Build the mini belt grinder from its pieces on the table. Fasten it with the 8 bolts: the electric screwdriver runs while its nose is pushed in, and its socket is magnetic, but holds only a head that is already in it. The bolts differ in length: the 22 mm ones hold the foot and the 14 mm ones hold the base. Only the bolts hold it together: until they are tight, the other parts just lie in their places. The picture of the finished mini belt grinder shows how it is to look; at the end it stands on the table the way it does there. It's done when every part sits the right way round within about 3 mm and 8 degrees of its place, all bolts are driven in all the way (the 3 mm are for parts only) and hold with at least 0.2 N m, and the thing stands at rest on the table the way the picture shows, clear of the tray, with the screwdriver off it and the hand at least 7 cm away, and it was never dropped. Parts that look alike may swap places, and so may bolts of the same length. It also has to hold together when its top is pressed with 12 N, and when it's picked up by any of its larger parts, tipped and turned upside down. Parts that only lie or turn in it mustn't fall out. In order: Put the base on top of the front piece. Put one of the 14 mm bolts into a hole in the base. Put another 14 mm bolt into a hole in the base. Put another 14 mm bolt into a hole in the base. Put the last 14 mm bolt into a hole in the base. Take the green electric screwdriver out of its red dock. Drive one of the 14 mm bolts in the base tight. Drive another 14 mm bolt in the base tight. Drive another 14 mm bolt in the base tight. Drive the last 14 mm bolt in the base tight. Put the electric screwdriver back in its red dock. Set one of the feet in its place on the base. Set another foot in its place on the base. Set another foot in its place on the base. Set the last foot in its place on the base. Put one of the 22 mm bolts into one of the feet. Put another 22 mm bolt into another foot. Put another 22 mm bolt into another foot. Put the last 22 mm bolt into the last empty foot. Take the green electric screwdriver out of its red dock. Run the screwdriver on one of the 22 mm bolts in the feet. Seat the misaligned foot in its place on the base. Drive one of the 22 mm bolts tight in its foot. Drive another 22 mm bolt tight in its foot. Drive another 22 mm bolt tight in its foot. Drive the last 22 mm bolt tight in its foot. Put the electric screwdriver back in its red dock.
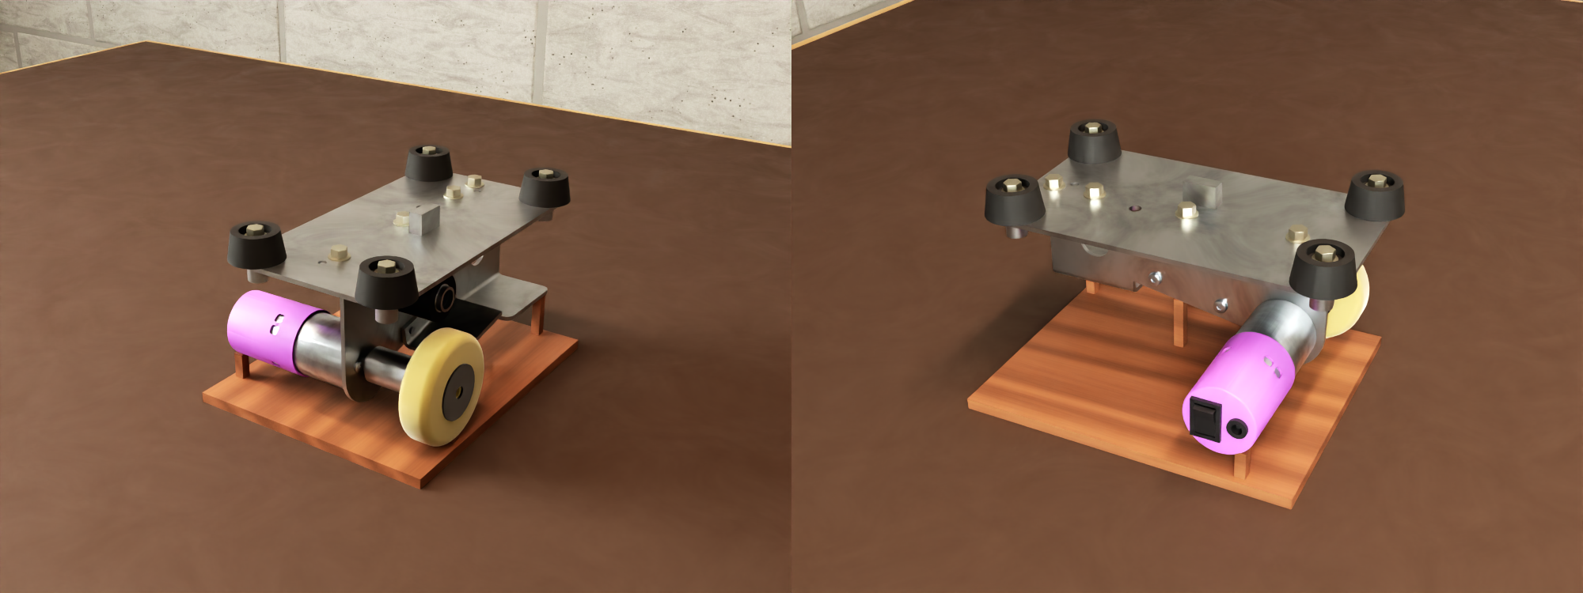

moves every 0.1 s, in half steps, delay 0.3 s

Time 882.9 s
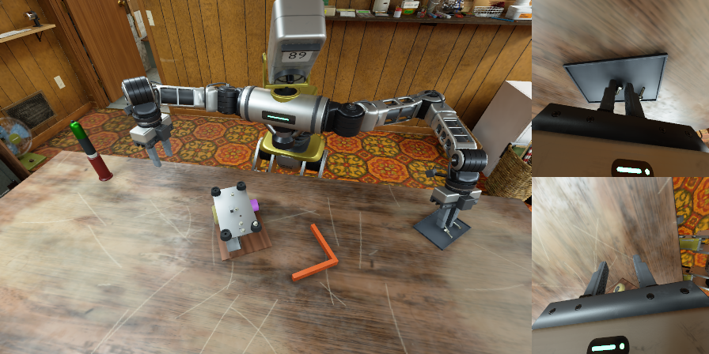C543 R422618396500600500533500595044e390592454 L638657367504597475598501519017e639600453

hold
hold
hold
hold
hold
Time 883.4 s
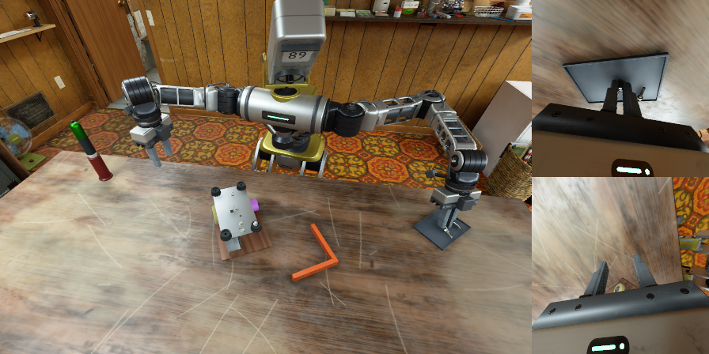C543 R422618396500600500533500595044e390592454 L638657367505597474598500519011e639600453

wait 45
L498500502
L498494504
L498486504502498500500
L492478503502496500500
L474470501508492501500e504500484
L454462497512488503500
L433460491517484506500
L417460487521482508500
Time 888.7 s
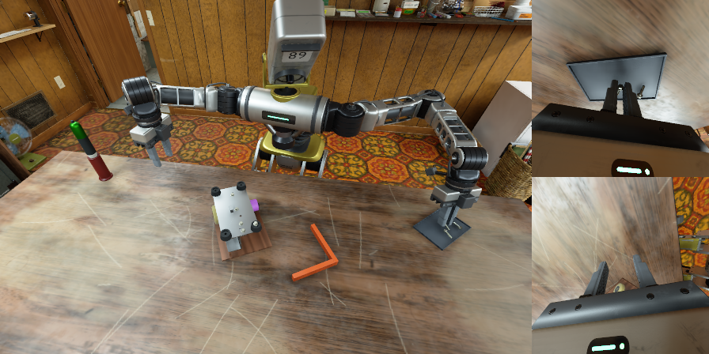C543 R422618396500600500533500595044e390592454 L637654367505597475598500520011e639599453

L405464484523478509500
L397468483523476509500
L397472481523476510500
L398474477521478512500
L396474479521476514500
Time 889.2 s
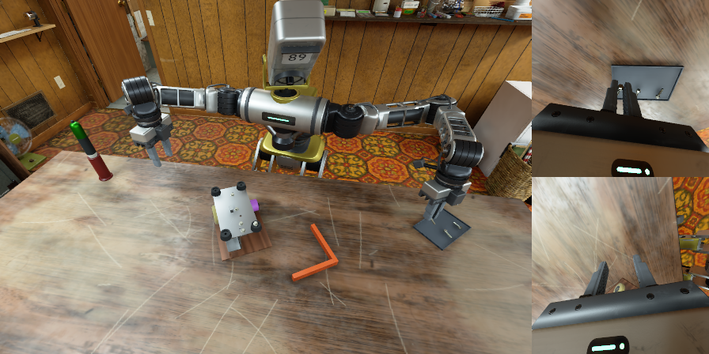C543 R422618396500600500533500595044e390593454 L618644365502600492594501535011e642598437

L393474481521476514500e473514399
L395478481521476514500
L397484481520476516500
L395484481518476516500e460508425
L392480478518476518500
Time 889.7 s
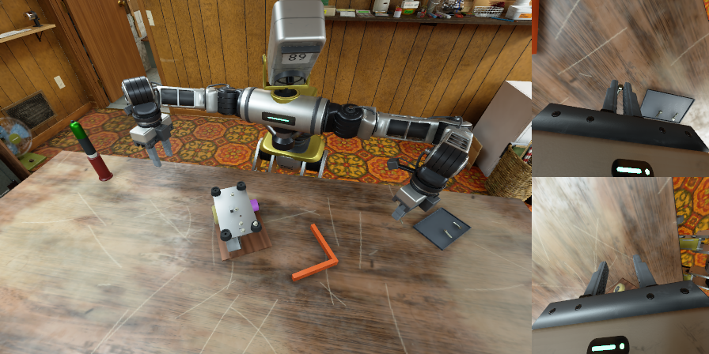C543 R422618396500600500533500595044e390593454 L590637360491599512584501555011e637602408

L392480478516476518500
L396484477516476518500e456506443
L392482476516476520500
L388482476514476522500
L390484478514476522500
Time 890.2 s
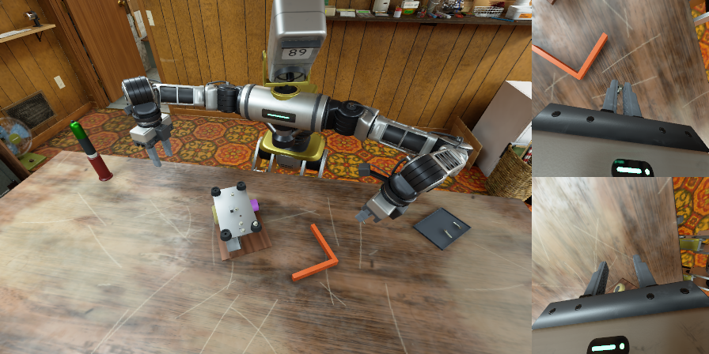C543 R422618396500600500533500595044e390591455 L564632355475594524571501570011e626605387

L394484479512476521500e458504463
L392484476512476523500
L390482474510476523500
L392484476510476523500
L396486475507476525500
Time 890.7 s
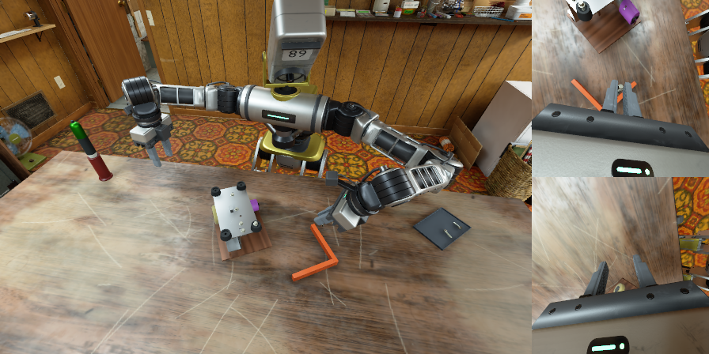C543 R422619396500600500533500595044e390592454 L532627348451582529552501585011e613607374

L396488473507474525500
L398490471505476525500
L412494475504480521500
L434498481502484514500
L459504488501490510500
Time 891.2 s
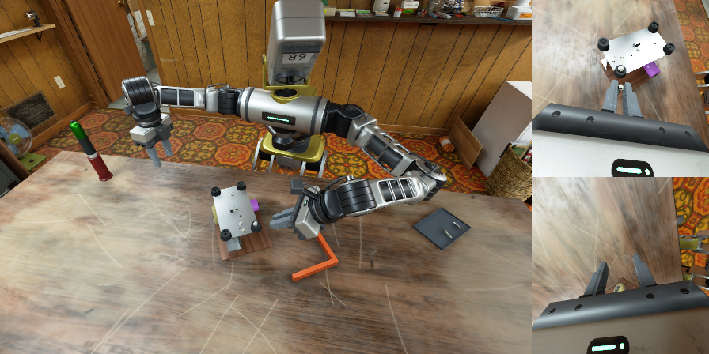C543 R422618396500600500533500595044e390593454 L503623342429567523532501595011e600610366

L479506492499494506500
hold
hold
hold
hold
